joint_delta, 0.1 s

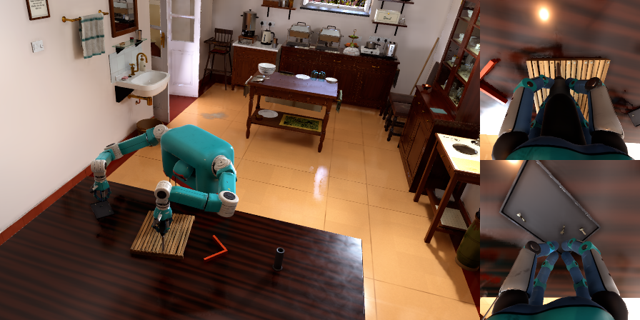R joints 58 44 -42 94 69 -105 158, 501 -233 808, 0 1 -100, -29 -96 -1, 12, tips 0 -12 123, 13 0 123, 0 13 123, -13 0 123. L joints 74 67 -50 99 -88 101 41, 489 314 933, 4 -1 -100, 99 -11 4, 22, tips 0 20 123, 19 0 122, 0 -16 121, -15 0 122. Torso joints 341. Base. Camera 1261 1415 2069, -66 -57 -49, -69 72 8

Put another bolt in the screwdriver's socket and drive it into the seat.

R500500500500500500500501t500500500i500500500m500499500r501500500 L502501501498502502498485t499478487i468497476m494528480r529497479 B500500500
